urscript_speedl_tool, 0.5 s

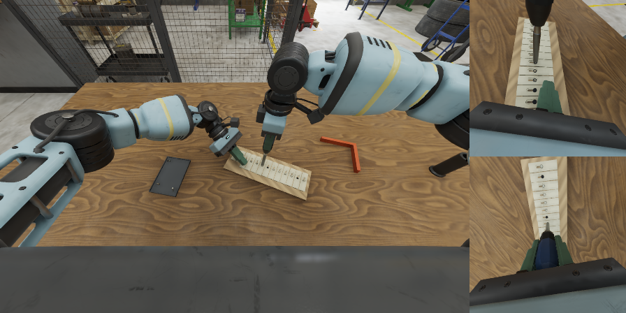R 101 355 303, 0 100 0, -29 0 -96, 28. L 31 474 311, 63 64 -45, -59 0 -81, 0. Base. Head 0 55. Camera 1265, 0 82 57, 100 0 0

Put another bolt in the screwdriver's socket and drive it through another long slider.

speedl(in_tool([0.000, 0.000, 0.012, 0.00, 0.00, 0.00]), a=5) # right
rq_move(255) # right
speedl(in_tool([0.000, 0.000, 0.000, 0.00, 0.00, 0.00]), a=5) # left
rq_move(255) # left
set_base([0.000, 0.000, 0.000])
set_head([0.00, 0.00])
